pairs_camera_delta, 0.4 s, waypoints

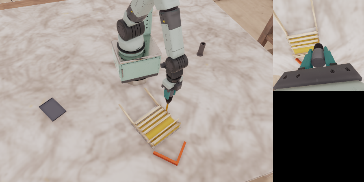R 170 16 1031, 0 61 79, 78 -50 39, 36. Camera 1010, 0 -62 -78

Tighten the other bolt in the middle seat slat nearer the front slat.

position x=+4 y=+2 z=+6 rotation rx=+0.1 ry=-0.1 rz=+0.1 grip=-36
